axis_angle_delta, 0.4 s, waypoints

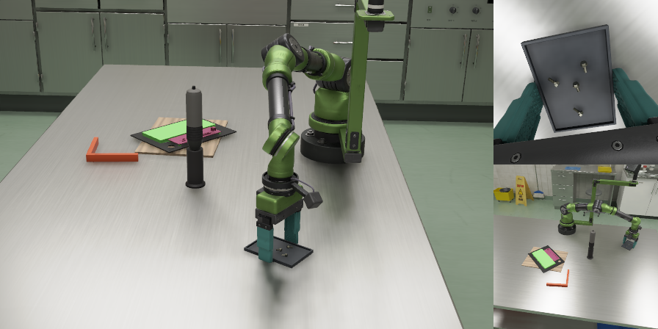R 141 552 12, -1 0 -100, 57 82 -1, 78. Camera 156 1829 712, 4 -92 -38, -100 -4 1

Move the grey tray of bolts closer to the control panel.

position: 0.0 0.0 0.0; rotation: -0.53 0.85 -0.06 0.1; gripper: 7.5
